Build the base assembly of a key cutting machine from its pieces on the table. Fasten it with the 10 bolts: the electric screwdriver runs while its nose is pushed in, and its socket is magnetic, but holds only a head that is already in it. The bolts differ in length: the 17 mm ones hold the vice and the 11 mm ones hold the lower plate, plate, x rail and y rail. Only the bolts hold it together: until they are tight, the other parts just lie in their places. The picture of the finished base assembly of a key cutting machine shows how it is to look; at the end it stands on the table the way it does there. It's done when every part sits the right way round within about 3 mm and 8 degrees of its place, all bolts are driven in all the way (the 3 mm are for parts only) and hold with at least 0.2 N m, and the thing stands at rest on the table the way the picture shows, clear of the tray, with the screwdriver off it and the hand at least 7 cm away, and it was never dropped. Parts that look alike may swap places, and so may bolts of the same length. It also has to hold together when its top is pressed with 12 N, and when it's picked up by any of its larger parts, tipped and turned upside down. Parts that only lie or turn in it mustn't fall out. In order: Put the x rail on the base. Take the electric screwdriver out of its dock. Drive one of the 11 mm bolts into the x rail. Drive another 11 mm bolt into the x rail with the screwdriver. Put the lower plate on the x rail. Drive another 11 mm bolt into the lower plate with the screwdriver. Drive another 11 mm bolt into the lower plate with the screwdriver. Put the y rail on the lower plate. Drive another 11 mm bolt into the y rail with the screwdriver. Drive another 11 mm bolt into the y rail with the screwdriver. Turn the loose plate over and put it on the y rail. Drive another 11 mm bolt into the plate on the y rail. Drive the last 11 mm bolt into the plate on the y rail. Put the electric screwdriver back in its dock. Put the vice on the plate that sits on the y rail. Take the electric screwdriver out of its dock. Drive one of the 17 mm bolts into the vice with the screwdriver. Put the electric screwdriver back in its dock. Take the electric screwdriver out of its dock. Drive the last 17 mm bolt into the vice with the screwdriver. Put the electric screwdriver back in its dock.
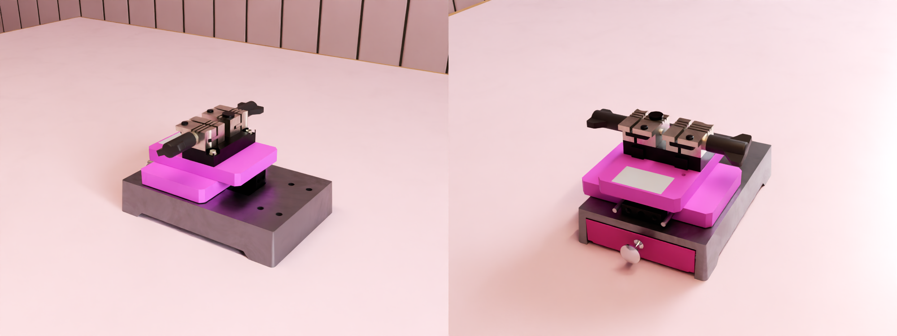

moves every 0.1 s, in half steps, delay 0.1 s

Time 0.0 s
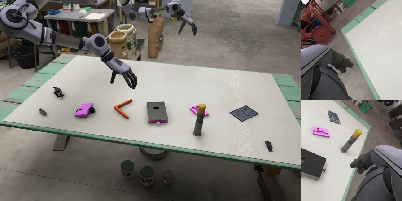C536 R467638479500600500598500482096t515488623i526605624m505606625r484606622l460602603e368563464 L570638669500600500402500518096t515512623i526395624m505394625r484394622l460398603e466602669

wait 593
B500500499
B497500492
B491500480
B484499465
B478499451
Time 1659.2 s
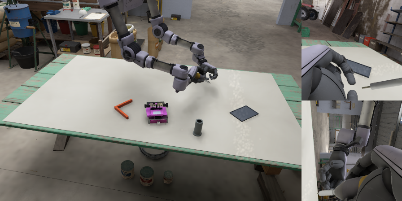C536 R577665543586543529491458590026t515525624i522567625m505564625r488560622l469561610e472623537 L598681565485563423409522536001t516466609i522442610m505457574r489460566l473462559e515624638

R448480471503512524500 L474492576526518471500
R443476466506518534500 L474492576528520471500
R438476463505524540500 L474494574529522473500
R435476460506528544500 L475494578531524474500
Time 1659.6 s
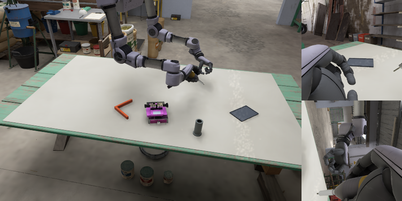C536 R566662537579557522506456589026t515525624i522567625m505564625r488560622l469561610e458626538 L593680581491578439421531552001t516466609i522442610m505457574r489460566l473462559e506627650

R433478458504530544500 L475494578531524474500
R432480456502532543500 L477496577530524477500
R430478455499534541500 L476496575530526479500
R430478455497536540500 L478494573532526480500
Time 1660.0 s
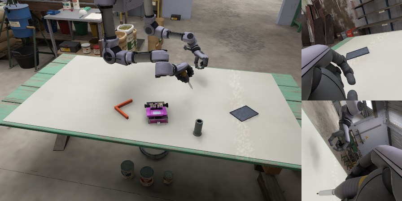C536 R550658528560579509539461583026t515525624i522567625m505564625r488560622l469561610e444628540 L588679599498591459438531572001t516466609i522442610m505457574r489460566l473462559e500627663

R433478458492538537500 L479494562529522483500
R433478458490540537500 L482496557524520486500
R436480462490538535500 L487500542517514492500
R437480459487540534500 L494500526511510495500
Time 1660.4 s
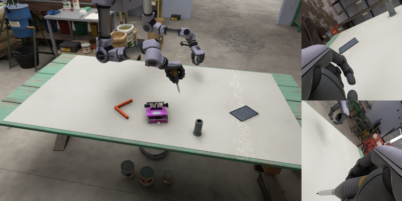C536 R534654518536593492569479569026t515525624i522567625m505564625r488560622l469561610e434628542 L583678614506598479455521587001t516466609i522442610m505457574r489460566l473462559e497624673

R439484459485538532500
R444490464484534528500 L499500502
R459500473487526522500
R474508484491518514500
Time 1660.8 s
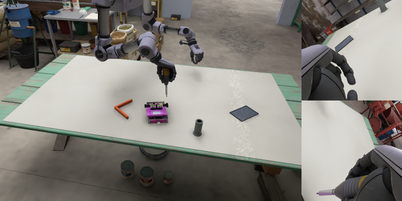C536 R520651509510597477588503548026t515525624i522567625m505564625r488560622l469561610e432627548 L582678618507598484459518590001t516466609i522442610m505457574r489460566l473462559e496623676

R486510491494508510500
R495510497 L502500500502500500500
hold
hold
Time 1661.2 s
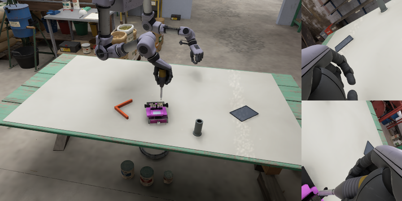C536 R516653506501596472591511540025t515525624i522567625m505564625r488560622l469561610e433627551 L582678618507599484459517590001t516466609i522442610m505457574r489460566l473462559e496624676

R502498500
hold
hold
hold
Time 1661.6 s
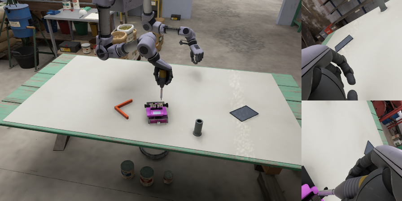C536 R516653506501596472591511540025t515525624i522567625m505564625r488560622l469561610e433628551 L582678618507599485459517590001t516466609i522442610m505457574r489460566l473462559e496624675

hold
hold
hold
hold
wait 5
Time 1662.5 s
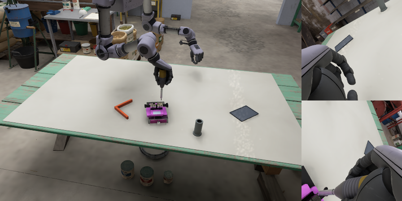C536 R516653506501596472591511540025t515525624i522567625m505564625r488560622l469561610e433628551 L582678618507599485459517590001t516466609i522442610m505457574r489460566l473462559e496624675

hold
hold
hold
hold
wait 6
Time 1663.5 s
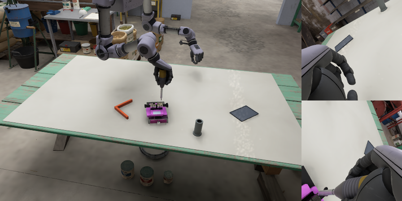C536 R516653506501596472591511540025t515525624i522567625m505564625r488560622l469561610e433628551 L582678618507599485459517590001t516466609i522442610m505457574r489460566l473462559e496624675

hold
hold
hold
hold
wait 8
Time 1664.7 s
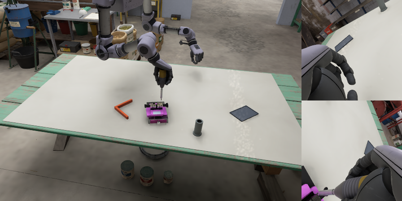C536 R516653506501596472591511540025t515525624i522567625m505564625r488560622l469561610e433628551 L582678618507599485459517590001t516466609i522442610m505457574r489460566l473462559e496624675

hold
hold
hold
hold
Ri498475490
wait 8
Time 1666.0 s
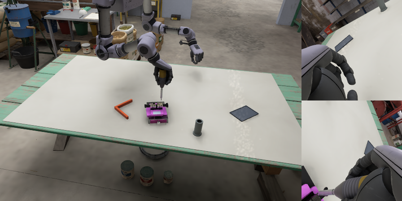C536 R516653506501596472591511540025t515525624i522567625m505564625r488560622l469561610e433628551 L582678618507599485459517590001t516466609i522442610m505457574r489460566l473462559e496624675

hold
hold
hold
hold
hold
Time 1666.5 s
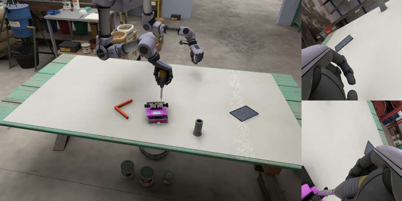C536 R516653506501596472591511540025t515525624i522567625m505564625r488560622l469561610e433628551 L582678618507599485459517590001t516466609i522442610m505457574r489460566l473462559e496624675

hold
hold
hold
hold
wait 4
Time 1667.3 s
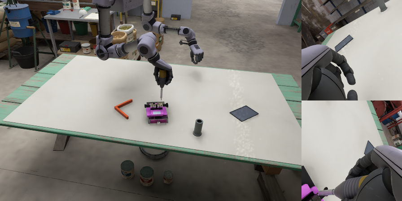C536 R516653506501596472591511540025t515525624i522567625m505564625r488560622l469561610e433628551 L582678618507599485459517590001t516466609i522442610m505457574r489460566l473462559e496624675

hold
hold
hold
hold
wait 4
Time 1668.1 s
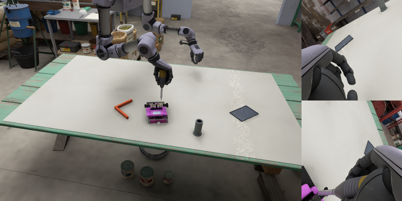C536 R516653506501596472591511540025t515525624i522567625m505564625r488560622l469561610e433628551 L582678618507599485459517590001t516466609i522442610m505457574r489460566l473462559e496624675

hold
hold
hold
hold
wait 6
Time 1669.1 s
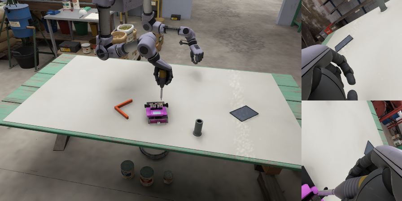C536 R516653506501596472591511540025t515525624i522567625m505564625r488560622l469561610e433628551 L582678618507599485459517590001t516466609i522442610m505457574r489460566l473462559e496624675

hold
hold
Rt504538484
hold
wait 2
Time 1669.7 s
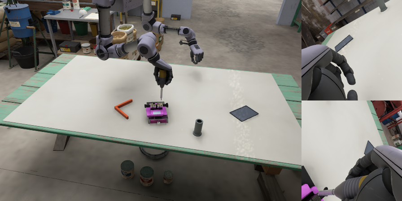C536 R516653506501596472591511540025t514525624i522567625m505564625r488560622l469561610e433628551 L582678618507599485459517590001t516466609i522442610m505457574r489460566l473462559e496624675

Rt505538484
hold
R500500500
R500504500
R500508502
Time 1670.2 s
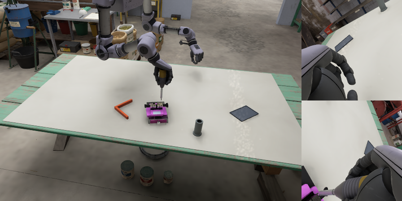C536 R516653506501596472591511540025t514525624i522567625m505564625r488560622l469561610e433628552 L582678618507599485459517590001t516466609i522442610m505457574r489460566l473462559e496624675

R500510502t506538484
R502510501
R502510500
R500508500
